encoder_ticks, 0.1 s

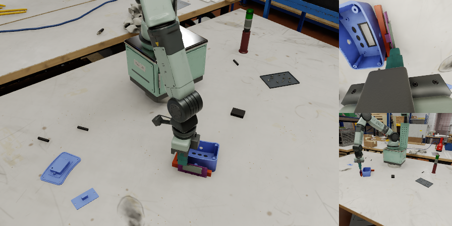R joints 43 53 18 111 -40 23 -28, 388 -245 62, 0 0 -100, 55 -83 0, 0. Camera 875 -688 816, -59 48 -65, 63 78 0
2542,2649,2256,3310,1587,2306,1732,0

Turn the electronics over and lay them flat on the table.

2550,2659,2261,3293,1589,2315,1722,0
